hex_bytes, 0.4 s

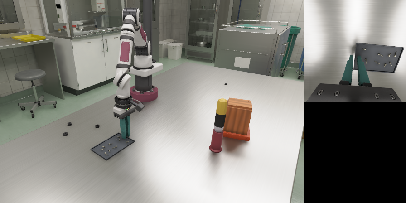R -111 513 760, 0 100 0, -63 0 -77, 12. Camera 530, 0 43 90, 100 0 0

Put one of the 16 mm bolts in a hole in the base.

7FC8327358007EE79DDA5
